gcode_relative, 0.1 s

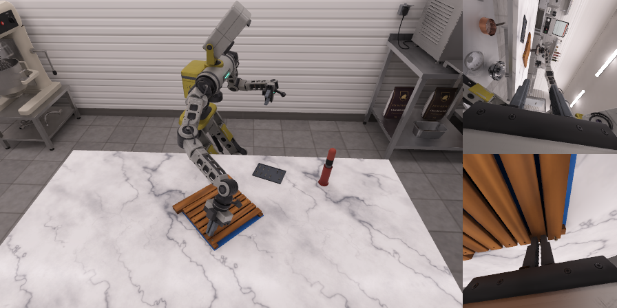R 295 -757 38, -24 -41 -88, 87 -50 0, 6. L 309 142 140, 0 -100 1, 0 1 100, 40. Base. Camera 585 -1324 987, -25 72 -65, 95 31 -1

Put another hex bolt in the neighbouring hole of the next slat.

T1 G91 G1 X0.0 Y0.0 Z0.0 A0.0 B0.0 C0.0 S0.1
